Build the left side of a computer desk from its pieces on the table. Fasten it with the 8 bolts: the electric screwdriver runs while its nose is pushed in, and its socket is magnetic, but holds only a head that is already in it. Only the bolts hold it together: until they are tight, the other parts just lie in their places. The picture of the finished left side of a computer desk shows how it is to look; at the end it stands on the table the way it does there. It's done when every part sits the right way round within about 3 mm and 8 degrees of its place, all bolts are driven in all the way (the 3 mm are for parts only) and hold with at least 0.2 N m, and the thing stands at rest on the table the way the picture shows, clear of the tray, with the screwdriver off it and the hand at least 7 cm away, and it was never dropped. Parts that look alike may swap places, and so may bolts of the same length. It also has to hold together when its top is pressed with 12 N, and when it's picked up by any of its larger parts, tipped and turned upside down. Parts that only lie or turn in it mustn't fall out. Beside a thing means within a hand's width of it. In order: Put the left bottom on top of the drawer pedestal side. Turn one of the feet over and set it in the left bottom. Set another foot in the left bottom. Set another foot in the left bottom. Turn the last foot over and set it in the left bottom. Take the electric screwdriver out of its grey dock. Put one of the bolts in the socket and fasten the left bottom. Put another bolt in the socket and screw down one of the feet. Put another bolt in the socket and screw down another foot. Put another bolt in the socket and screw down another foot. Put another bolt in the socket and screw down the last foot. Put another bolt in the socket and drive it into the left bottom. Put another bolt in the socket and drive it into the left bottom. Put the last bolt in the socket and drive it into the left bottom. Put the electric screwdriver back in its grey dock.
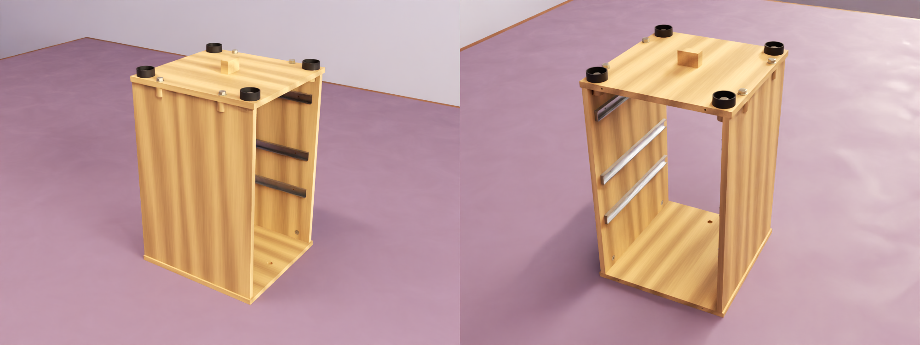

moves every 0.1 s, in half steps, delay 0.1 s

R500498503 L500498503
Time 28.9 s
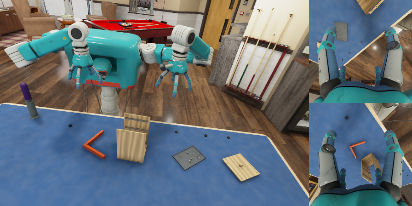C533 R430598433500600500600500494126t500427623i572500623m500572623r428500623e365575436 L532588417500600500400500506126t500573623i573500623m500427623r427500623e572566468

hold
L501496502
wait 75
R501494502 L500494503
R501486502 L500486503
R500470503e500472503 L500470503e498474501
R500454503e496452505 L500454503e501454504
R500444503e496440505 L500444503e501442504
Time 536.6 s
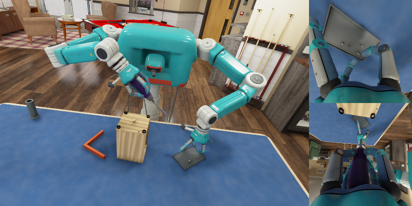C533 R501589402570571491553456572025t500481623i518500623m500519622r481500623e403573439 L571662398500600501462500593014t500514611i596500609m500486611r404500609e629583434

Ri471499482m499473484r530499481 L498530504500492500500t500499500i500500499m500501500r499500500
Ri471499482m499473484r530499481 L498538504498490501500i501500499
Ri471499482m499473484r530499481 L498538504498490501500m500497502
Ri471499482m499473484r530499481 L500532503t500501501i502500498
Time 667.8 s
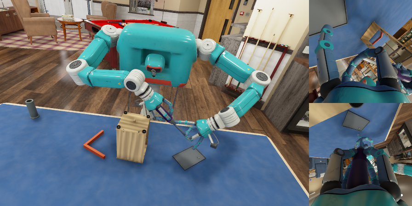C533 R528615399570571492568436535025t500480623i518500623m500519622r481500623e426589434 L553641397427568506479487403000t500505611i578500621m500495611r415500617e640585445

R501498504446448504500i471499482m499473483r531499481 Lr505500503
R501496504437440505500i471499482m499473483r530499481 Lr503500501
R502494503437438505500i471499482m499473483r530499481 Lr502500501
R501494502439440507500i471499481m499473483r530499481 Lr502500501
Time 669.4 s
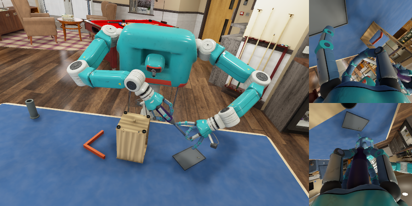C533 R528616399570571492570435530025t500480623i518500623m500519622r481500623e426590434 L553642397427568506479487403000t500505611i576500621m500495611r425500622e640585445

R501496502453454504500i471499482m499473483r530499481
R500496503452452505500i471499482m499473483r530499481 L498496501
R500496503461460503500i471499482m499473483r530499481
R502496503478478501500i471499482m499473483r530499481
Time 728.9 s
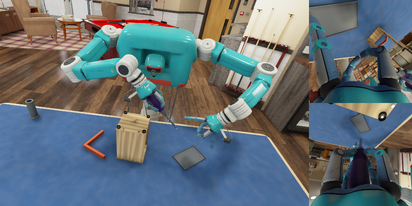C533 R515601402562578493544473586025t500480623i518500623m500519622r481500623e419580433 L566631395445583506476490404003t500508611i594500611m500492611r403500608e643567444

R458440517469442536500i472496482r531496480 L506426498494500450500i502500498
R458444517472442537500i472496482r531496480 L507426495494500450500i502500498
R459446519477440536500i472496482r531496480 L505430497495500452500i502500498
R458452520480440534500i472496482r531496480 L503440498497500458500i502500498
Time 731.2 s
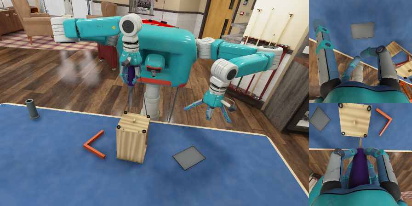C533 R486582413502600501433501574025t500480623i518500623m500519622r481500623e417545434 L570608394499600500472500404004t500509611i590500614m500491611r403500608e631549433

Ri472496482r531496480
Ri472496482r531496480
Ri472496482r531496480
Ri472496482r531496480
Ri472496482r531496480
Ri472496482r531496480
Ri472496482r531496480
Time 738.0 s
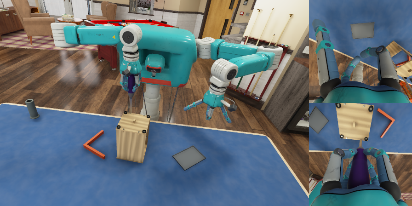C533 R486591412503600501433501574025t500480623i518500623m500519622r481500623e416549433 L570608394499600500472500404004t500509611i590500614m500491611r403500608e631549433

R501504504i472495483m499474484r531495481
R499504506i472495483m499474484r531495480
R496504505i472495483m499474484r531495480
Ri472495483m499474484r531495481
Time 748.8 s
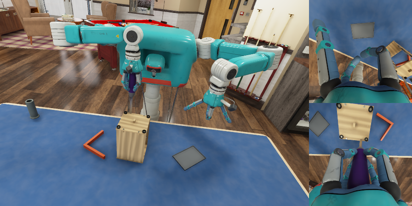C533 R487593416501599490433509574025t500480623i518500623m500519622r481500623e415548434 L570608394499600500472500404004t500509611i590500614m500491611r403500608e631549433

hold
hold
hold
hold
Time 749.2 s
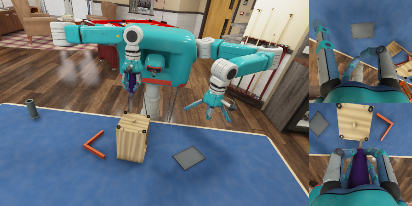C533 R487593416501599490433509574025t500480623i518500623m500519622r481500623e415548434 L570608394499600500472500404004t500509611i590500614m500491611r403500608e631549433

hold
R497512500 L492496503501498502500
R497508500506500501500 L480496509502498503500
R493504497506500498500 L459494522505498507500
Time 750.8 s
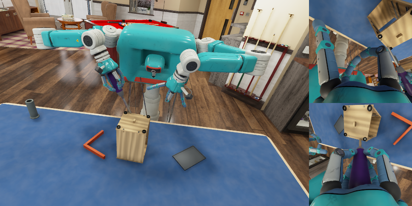C533 R470595418546587485443542571025t500481623i518500623m500519622r481500623e382562458 L527605417473595518482514403004t500509611i590500614m500491611r403500608e612553421

R492468506
R477456509r531500481
R460448513
R442440519
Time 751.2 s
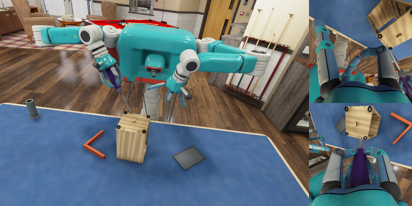C533 R466588419546587485443542571025t500481623i518500623m500519622r481500623e379557462 L527605417473595519482514403004t500509611i590500614m500491611r403500608e612553421

R429436521e466460563 L500496503
R428440519507512503500 Le500500500
R436450516516526506500e485462548
R449468514527546508500
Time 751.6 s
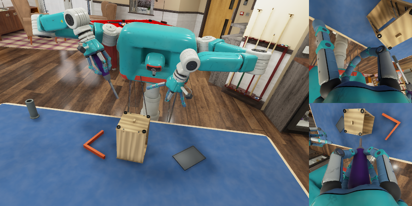C533 R452577423544589485447539576025t500481623i518500623m500519622r481500623e373550474 L526605418473595518482514403004t500509611i590500614m500491611r403500608e612553421

R461474511533564509500
R468488510535574512500
R470492509535578515500
R471494508530582515500
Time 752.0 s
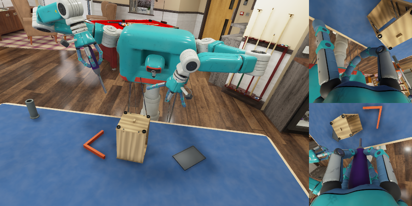C533 R443573425531594489489515598025t500481623i518500623m500519622r481500623e374544475 L527604418473595518482514403004t500509611i590500614m500491611r403500608e612553421

R473494507527584518500e507476493
R473494507524584517500
R471496508520584518500
R468502510515580518500
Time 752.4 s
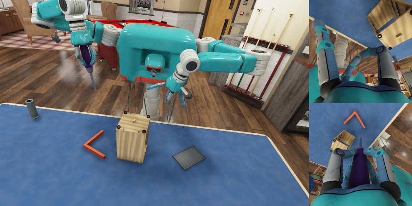C533 R436573426514599495548498587025t500481623i518500623m500519622r481500623e376540474 L527605418473595518482514403004t500509611i590500614m500491611r403500608e612553421

R459506512510572517500t500519490
R444512515506554513500
R428520519503530508500
R413528522502514503500
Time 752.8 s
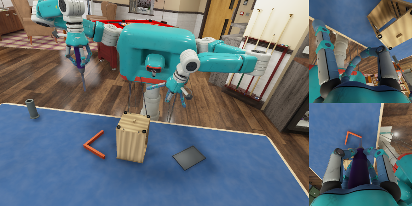C533 R425576429501600498583500556025t500480623i518500623m500519622r481500623e373540481 L527605417473595518482514403004t500509611i590500614m500491611r403500608e612553421

R407530524
R405530525
R405532525 L501496502
R404532524m499473483
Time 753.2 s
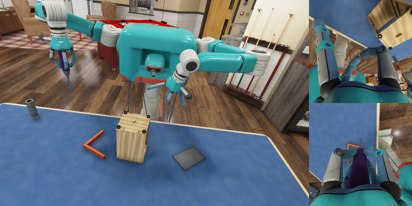C533 R405584434501600499585500553025t500480623i518500623m500519622r481500623e369539499 L527605418473595518482514403004t500509611i590500614m500491611r403500608e612553421

R404530524m499473483
R405530525m499473483
R405530525m499473483r531500480
R405530525m499473483
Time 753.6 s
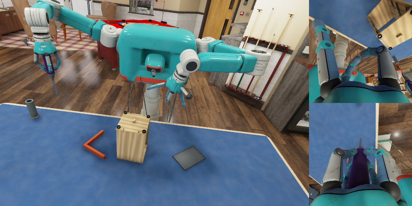C533 R384592439501600499585500553025t500480623i518500623m500519622r481500623e370536512 L527604417473595518482514403004t500509611i590500614m500491611r403500608e612553421

R404532524m499473483
R406532523m499473483
R405532525m499473483
R408530526m499473483
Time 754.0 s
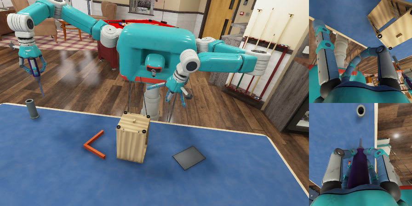C533 R366599443501600499585500553025t500480623i518500623m500519622r481500623e371535515 L527604417473595518482514403004t500509611i590500614m500491611r403500608e612553421

R410530525m499473483
R428524519m499473483
R450514513m499473483
R474504508500500503500m499473483
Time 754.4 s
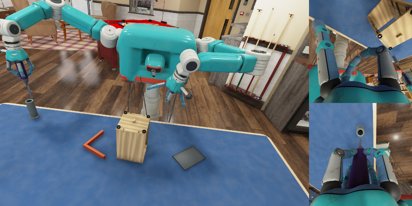C533 R346607448501600499585500553025t500480623i518500623m500519622r481500623e371537514 L526604417473595518482514403004t500509611i590500614m500491611r403500608e612553421

R491498504m499473483
Rm499473483
Rm499473483
Rm499473483
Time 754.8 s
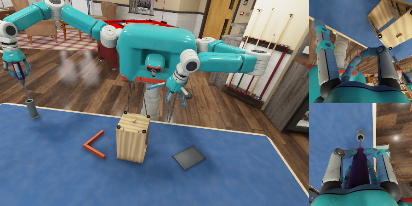C533 R343608449500600499585501553025t500480623i518500623m500519622r481500623e371537514 L527605417473595518482514403004t500509611i590500614m500491611r403500608e612553421

Rm499473483
Rm499473483
Rm499473483
Rm499473483
Rm499473483
Rm499473483
Rm499473483
Rm499473483
Rm499473483
Rm499473483
Rm499473483
Rm499473483
Rm499473483
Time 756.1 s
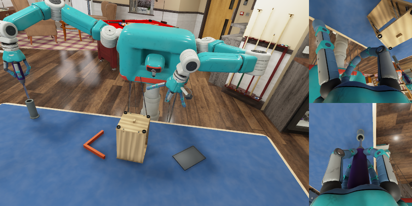C533 R343608449500600499585501553025t500480623i518500623m500519622r481500623e371537514 L527605417473595518482514403004t500509611i590500614m500491611r403500608e612553421

Rm499473483
Rm499473483
Rm499473483
Rm499473483
Rm499473483
Rm499473483
Rm499473483
Ri472501483m499473483
Rm499473483
Rm499473483
Rm499473483
Rm499473483
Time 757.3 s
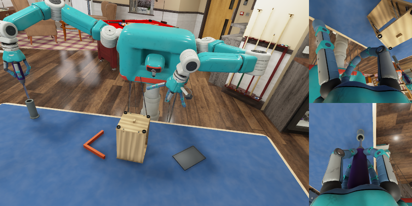C533 R343608449500600499585501553025t500480623i518500623m500519622r481500623e371537514 L527605417473595518482514403004t500509611i590500614m500491611r403500608e612553421

Rm499473483
Rm499473483
Rm499473483
Rm499473483
Rm499473483
Rm499473483
Rm499473483
Ri472501483m499473483
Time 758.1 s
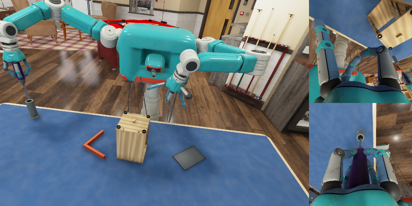C533 R343608449500600499585501553025t500480623i518500623m500519622r481500623e371537514 L527605417473595518482514403004t500509611i590500614m500491611r403500608e612553421

Ri472501483m499473483
Ri472501483m499473483
Ri472501483m499473483
Ri472501483m499473483
Ri472501483m499473483
Ri472501483m499473483
Ri472501483m499473483
Ri472501483m499472483
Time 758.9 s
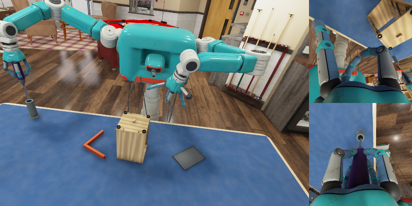C533 R343608449500600499585501553025t500480623i518500623m500519622r481500623e371537514 L527605417473595518482514403004t500509611i590500614m500491611r403500608e612553421

Ri472501483m499472483
Ri472501483m499472483
Ri472501483m499473483
Ri472501483m499473483
Ri472501483m499473483
Ri472501483m499473483
Ri472501483m499473483
Ri472501483m499472483
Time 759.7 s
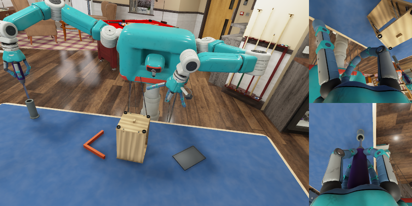C533 R343608449500600499585501553025t500480623i518500623m500519622r481500623e371537514 L527605417473595518482514403004t500509611i590500614m500491611r403500608e612553421

Ri472501483m499472483
Rt500518491i472501483m498472483
Ri472501483m498472483
Ri472501483m498473483
Ri472501483m498473483
Rt500519490i472501483m498473483r532501479
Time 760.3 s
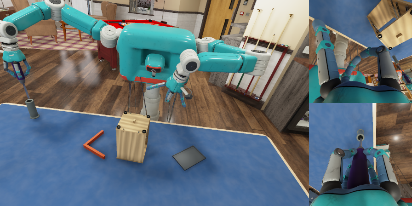C533 R343608449500600499585501553025t500480623i518500623m500519622r481500623e371537514 L527605417473595518482514403004t500509611i590500614m500491611r403500608e612553421

Ri472501483m498473483
Ri472501483m498473483
Rm498473483
Rm498473483
Rm498473483
Rm498473483
Rm498473483
Rm498473483
Rm498473483
Rm498473483
Rm498473482
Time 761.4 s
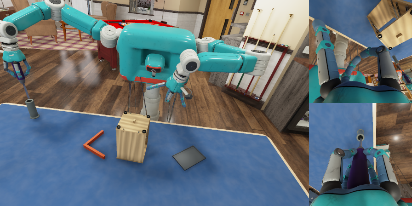C533 R343608449500600499585501553025t500480623i518500623m500519622r481500623e371537514 L527605417473595518482514403004t500509611i590500614m500491611r403500608e612553421

Rm498473482
Rm498473482
Rm498473483
Rm498473483
Rm498473483
Rm498473483
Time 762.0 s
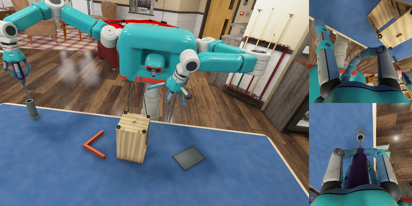C533 R343608449500600499585501553025t500480623i518500623m500518622r481500623e371537514 L527605417473595518482514403004t500509611i590500614m500491611r403500608e612553421

Rm498473483
Rm498473483
Rm498473483
Rm498473483
Rm498473483
Rm498473483
Rm498473483
Rm498473483
Rm498473483
Rm498473483
Rm498473483
Rm498473483
Rm498473483
Rm498473483
R501496502m498473483
R501504502m498473483
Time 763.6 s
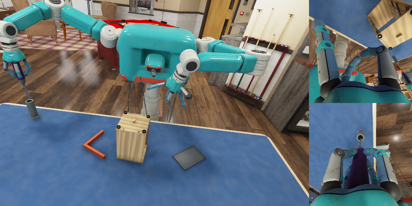C533 R343608449500600499585501553025t500480623i518500623m500518622r481500623e371537514 L527605417473595518482514403004t500509611i590500614m500491611r403500608e612553421

R501514502498500501500m498473483
R500532500m498473483
R498548501498500501500m498473483
R500562503m498473483
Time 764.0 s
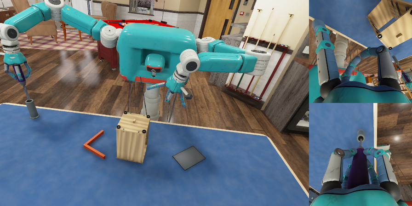C533 R343614449499600498585501553025t500480623i518500623m500518622r481500623e370538513 L527604418473595518482514403004t500509611i590500614m500491611r403500608e612553421

R501566502m498473483
R501566502m498473483
R500560503m498473483
R501544502m498473483
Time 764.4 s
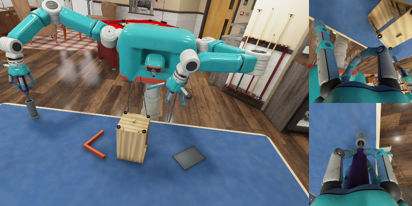C533 R343629449499600498585502553025t500480623i518500623m500518622r481500623e368543509 L527605417473595518482514403004t500509611i590500614m500491611r403500608e612553421

R501526502m498473483
R500510503m498473483
Rm498473483
Rm498473483
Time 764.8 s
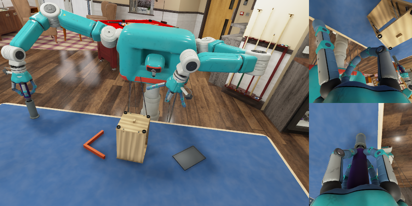C533 R343635449499600498585502553025t500480623i518500623m500518622r481500623e368545508 L527605417473595518482514403004t500509611i590500614m500491611r403500608e612553421

Rm498473483
Rm498473483
Rm498473483
Rm498473483
Rm498473483
Rm498473483
R501496502m498473483
R501498502m498473483
R501502502m498473483
R500504500m498473483
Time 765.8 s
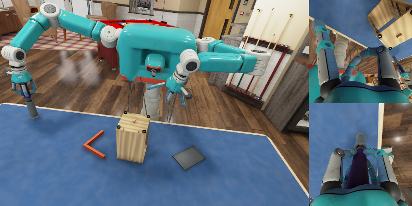C533 R343636449499600498585502553025t500480623i518500623m500518622r481500623e368545507 L527605417473595518482514403004t500509611i590500614m500491611r403500608e612553421

R500504500m498473483
R501504502m498473483
R500504503m498473483
R500502503m498473483
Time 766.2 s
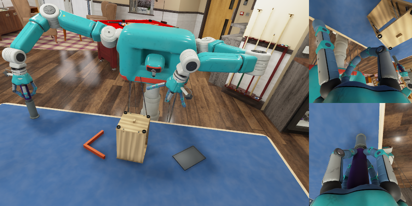C533 R343638449499600498585502553025t500480623i518500623m500518622r481500623e367546507 L527605417473595518482514403004t500509611i590500614m500491611r403500608e612553421

R501502502m498473483
R501504502m498473483
R501496502i472499483m498473483
Ri472499483m498473483
